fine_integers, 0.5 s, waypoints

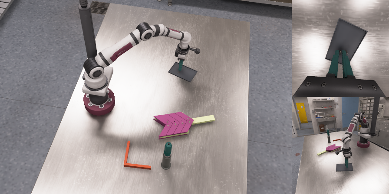R 403 329 26, -1 1 -100, -5 -100 0, 10. Camera 445 -1022 1514, -11 59 -80, 98 19 1
40282,32889,2595,-31356,805,107,1017

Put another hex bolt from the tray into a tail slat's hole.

40253,32824,1986,-31397,904,8,1017
